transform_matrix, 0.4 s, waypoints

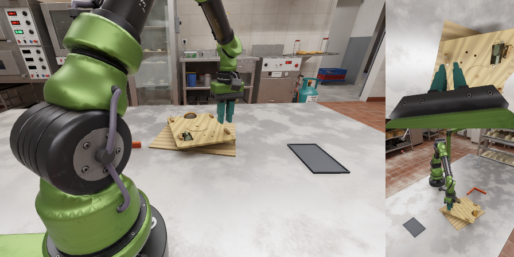R 385 -246 85, 0 0 -100, -24 97 0, 20. Camera -174 -122 314, 90 -2 -43, -3 -100 -1
matrix: -0.972 -0.236 -0.001 0.385 -0.236 0.972 0.001 -0.246 0.001 0.001 -1.000 0.085; gripper: 0.020

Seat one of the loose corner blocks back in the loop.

matrix: -0.974 -0.227 -0.001 0.453 -0.227 0.974 0.001 -0.146 0.001 0.001 -1.000 0.104; gripper: 0.032
